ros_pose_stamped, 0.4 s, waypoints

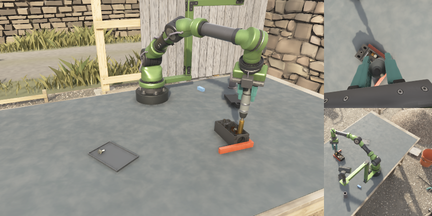R 500 164 177, -30 29 -91, 74 67 -3, 30. Camera 1104 -386 493, -84 33 -43, 37 93 -1
pose: {position: {x: 0.5003, y: 0.1644, z: 0.1765}, orientation: {x: -0.398, y: -0.892, z: -0.074, w: 0.203}}
gripper: {position: 0.0303}

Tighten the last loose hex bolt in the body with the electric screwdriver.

pose: {position: {x: 0.5053, y: 0.1682, z: 0.1790}, orientation: {x: -0.391, y: -0.895, z: -0.092, w: 0.194}}
gripper: {position: 0.0001}
